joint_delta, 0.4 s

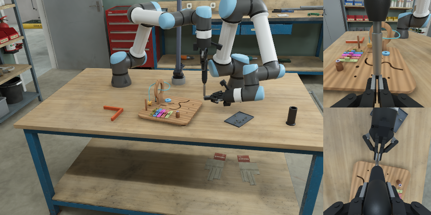R joints 48 33 55 88 89 140, 441 212 292, -1 2 -100, 100 -3 -1, 30. L joints -26 20 125 76 37 17, 444 241 99, -17 -96 -21, -98 17 1, 3. Camera 1915 318 796, -87 -21 -46, -21 98 -5

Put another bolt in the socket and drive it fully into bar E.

R502498504506505659490 L500500500498500498497
